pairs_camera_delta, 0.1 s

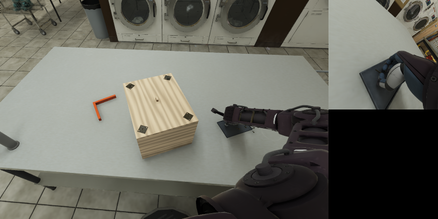R 330 71 801, 0 62 78, 70 -56 45, 3, tips 14 28 91, 15 51 92, 5 36 62, -8 34 55, -18 33 50. Base. Head -26 51. Camera 683, 0 -62 -78

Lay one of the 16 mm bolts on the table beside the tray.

position x=-3 y=-1 z=+4 rotation rx=+0.0 ry=+0.4 rz=+0.2 grip=-1 thumb thumb_x=+0 thumb_y=-1 thumb_z=+0 index index_x=+0 index_y=+0 index_z=+0 middle middle_x=+0 middle_y=+0 middle_z=+0 ring ring_x=+0 ring_y=+0 ring_z=+0 little little_x=+1 little_y=+0 little_z=+0 | base forward=+0 left=+0 turn_left=+0.0 | head pan=+0.1 tilt=+0.0
